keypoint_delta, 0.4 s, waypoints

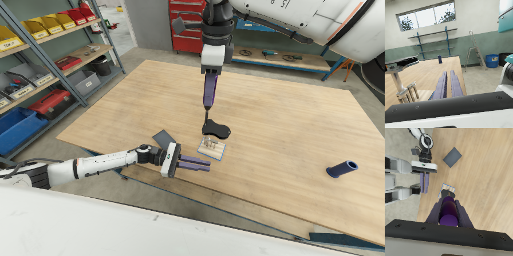R 55 276 344, 1 100 0, 18 0 98, 37. L 57 488 190, 98 5 -17, -17 0 -98, 11. Base. Head 10 52. Camera 586, 0 79 61, 100 0 0

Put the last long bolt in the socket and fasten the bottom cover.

R500507499502501511498501491 L500500500 B500500500 E499500
